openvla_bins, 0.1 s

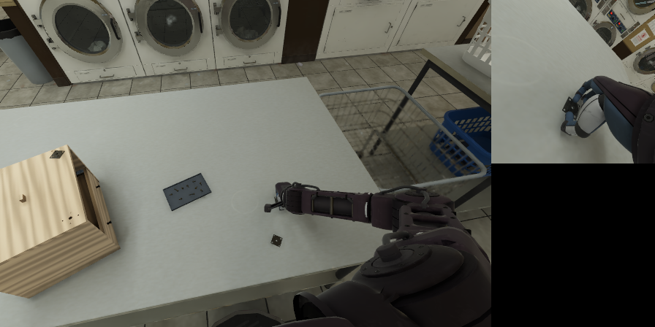R 117 131 808, 0 62 78, -9 -78 62, 12, tips 15 22 91, 15 56 91, 5 38 53, -8 36 47, -18 35 43. Base. Head -26 51. Camera 712, 0 -62 -78

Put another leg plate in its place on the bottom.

130 124 123 128 128 128 29 127 125 129 127 131 129 128 128 128 128 128 128 128 128 128 128 128 128 128 128
